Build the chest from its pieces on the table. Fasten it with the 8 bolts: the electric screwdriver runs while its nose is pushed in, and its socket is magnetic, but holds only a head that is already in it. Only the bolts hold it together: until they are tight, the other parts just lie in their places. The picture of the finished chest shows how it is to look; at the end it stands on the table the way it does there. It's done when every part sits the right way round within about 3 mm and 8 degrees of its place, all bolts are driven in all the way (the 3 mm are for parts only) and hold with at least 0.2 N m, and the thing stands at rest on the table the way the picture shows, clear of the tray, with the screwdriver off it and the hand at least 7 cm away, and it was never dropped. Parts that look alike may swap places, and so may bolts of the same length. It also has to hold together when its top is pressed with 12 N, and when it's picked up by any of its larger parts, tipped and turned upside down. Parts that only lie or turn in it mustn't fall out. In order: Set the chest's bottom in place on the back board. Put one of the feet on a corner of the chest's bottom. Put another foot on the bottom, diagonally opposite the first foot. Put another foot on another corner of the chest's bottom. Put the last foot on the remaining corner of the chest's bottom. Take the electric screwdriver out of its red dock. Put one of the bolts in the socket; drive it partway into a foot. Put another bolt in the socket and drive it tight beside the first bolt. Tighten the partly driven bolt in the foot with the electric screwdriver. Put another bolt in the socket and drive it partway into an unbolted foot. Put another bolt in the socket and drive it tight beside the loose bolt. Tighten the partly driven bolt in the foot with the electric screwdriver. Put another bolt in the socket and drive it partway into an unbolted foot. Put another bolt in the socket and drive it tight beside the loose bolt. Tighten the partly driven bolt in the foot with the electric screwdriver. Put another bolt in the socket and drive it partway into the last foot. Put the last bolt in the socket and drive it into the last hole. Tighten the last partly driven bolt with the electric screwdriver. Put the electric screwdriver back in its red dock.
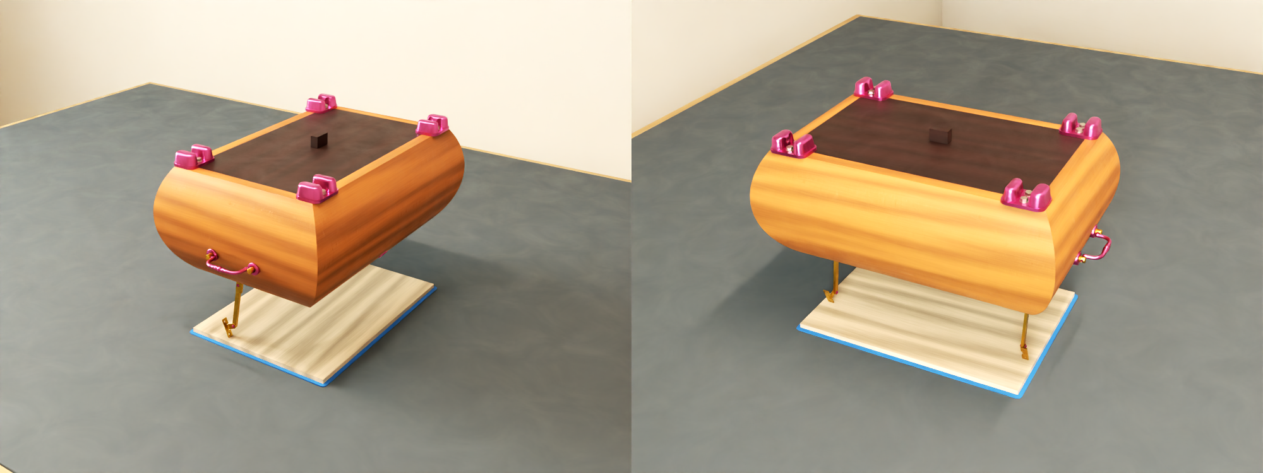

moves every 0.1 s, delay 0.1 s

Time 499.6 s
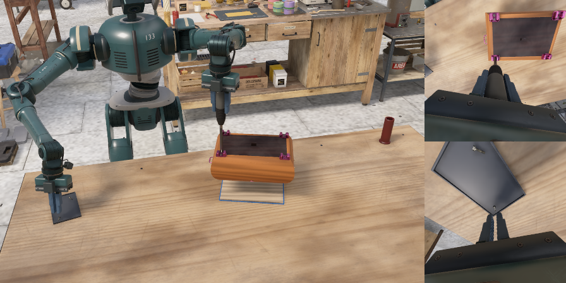C531 R360737529498596471600500491008e320660603 L502656555499600501593501464032e516618628

hold
L500500500
L500500500
hold
L500500501
hold
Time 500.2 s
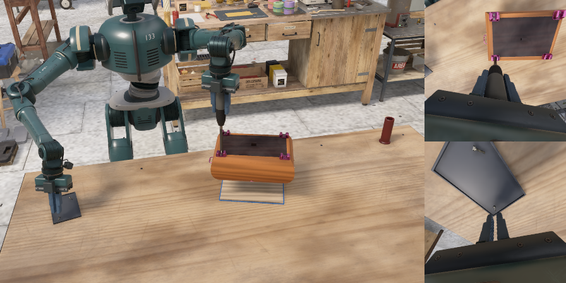C531 R360737529498596471600500491008e320660603 L502657555499600501593501464032e516619628

L500501500
L501502500
L500503500
hold
L500499500
hold
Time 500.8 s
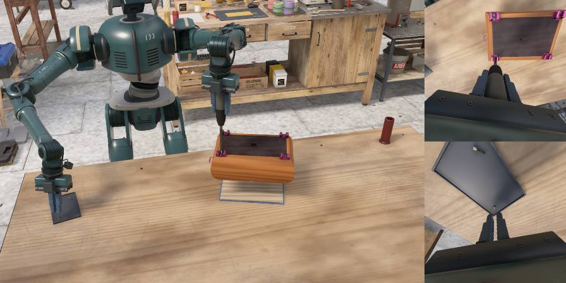C531 R360737529498596471600500491008e320660603 L502657555499600501593501464032e516619628

hold
hold
hold
L500499500
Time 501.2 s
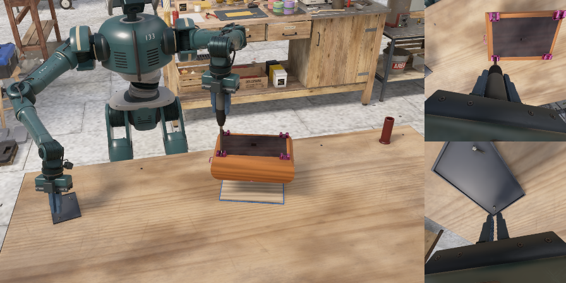C531 R360737529498596471600500491008e320661603 L502657555499600501593501464032e516619628

hold
hold
hold
L500498501
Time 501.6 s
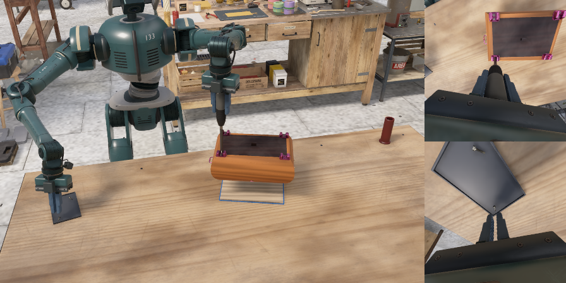C531 R360737529498596471600500491008e320660603 L502657555499600501593501464032e516619628

L500497501
hold
hold
hold
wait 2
